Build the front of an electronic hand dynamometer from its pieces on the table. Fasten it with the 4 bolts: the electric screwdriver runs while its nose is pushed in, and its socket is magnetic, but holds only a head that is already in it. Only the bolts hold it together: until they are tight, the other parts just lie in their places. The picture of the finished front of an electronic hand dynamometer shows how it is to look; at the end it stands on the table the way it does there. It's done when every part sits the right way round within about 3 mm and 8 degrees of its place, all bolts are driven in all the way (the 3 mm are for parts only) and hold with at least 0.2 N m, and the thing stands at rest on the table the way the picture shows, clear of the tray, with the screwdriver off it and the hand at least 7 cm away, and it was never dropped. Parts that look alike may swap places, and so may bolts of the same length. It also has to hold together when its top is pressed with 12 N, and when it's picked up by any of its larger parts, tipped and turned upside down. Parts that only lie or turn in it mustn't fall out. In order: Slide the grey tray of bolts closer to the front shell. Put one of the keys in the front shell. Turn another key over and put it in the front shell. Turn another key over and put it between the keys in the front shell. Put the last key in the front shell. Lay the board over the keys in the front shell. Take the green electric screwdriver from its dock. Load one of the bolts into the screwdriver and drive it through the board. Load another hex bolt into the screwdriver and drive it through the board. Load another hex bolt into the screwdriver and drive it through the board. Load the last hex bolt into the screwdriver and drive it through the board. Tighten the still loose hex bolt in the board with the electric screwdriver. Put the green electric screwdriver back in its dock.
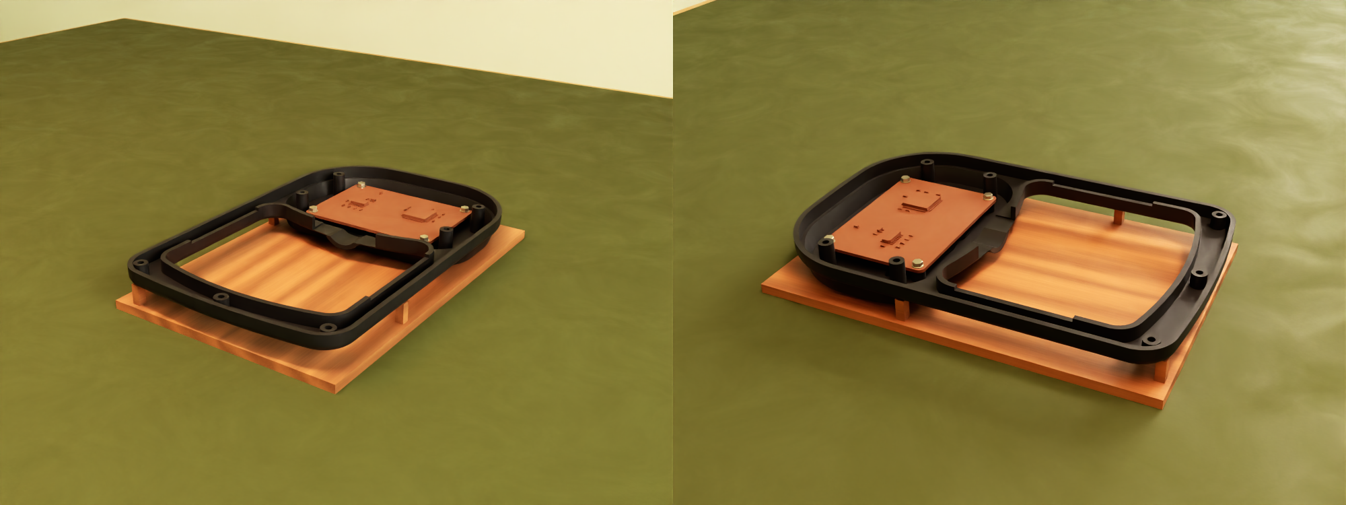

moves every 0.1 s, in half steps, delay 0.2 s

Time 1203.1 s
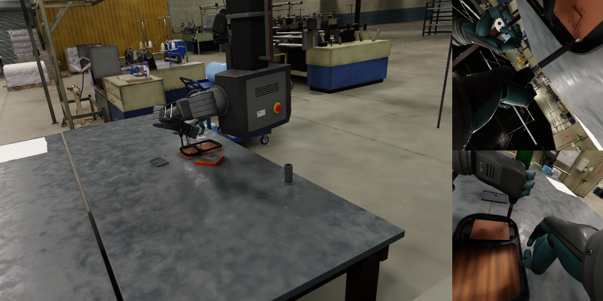C521 R443679775501598483400500497002t517535607i518560608m506543574r490540566e539623736 L405658754405505532468497405000t535436603i520462568m505463567r491466561e420608641

L498498500m500491491
hold
L500498498
Li502491489
L502500500
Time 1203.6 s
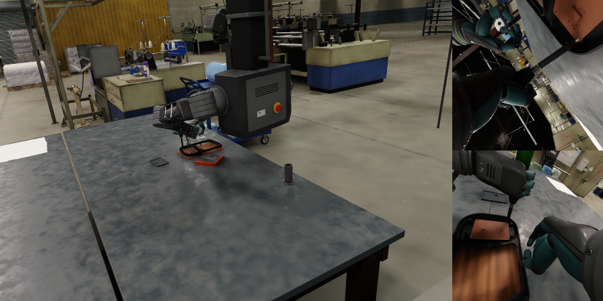C521 R443679775501598483400500497002t517535607i518560608m506543574r490540566e539623736 L405658754405505532468497405000t535436603i520462567m505463567r491466561e420608641

hold
Lm500490492
Li501491489
hold
hold
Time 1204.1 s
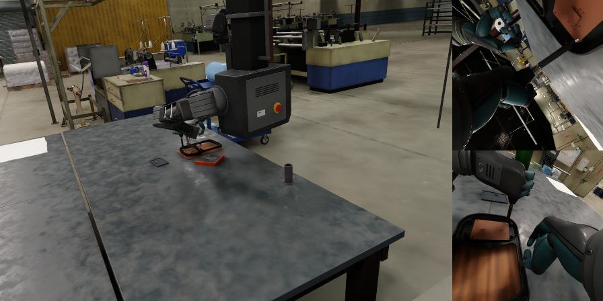C521 R443679775501598483400500497002t517535607i518560608m506543574r490540566e539623736 L405658754405504532468497405000t535436603i520462567m506463567r491466561e420608641

hold
L500500498
hold
L498500498
hold
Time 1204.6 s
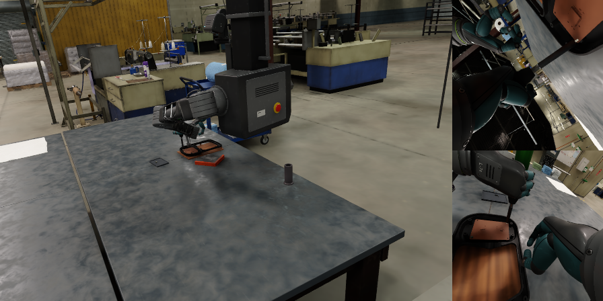C521 R443679775501598483400500497002t517535607i518560608m506543574r490540566e539623736 L405658754405504532468497405000t535436603i520462567m506463567r491466561e420608641

L498500498
hold
hold
L498500500
hold
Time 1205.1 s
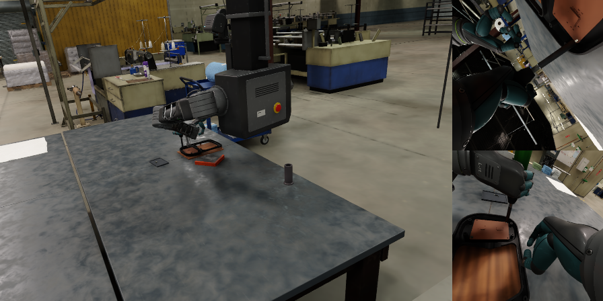C521 R443679775501598483400500497002t517535607i518560608m506543574r490540566e539623736 L405659754405504532468497405000t535436603i520462567m506463567r491466561e420608641

Li500491489
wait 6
Li501491489
Lr499492494
hold
hold
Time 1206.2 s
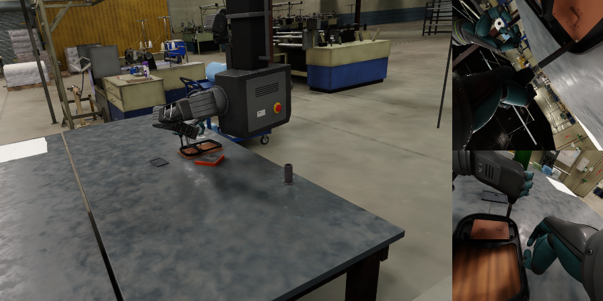C521 R443679775501598483400500497002t517535607i518560608m506543574r490540566e539623736 L405659754405505532468497405000t535436603i520462567m506463567r491466561e419608641

Lm499490492
hold
hold
hold
Li502491490r500493493
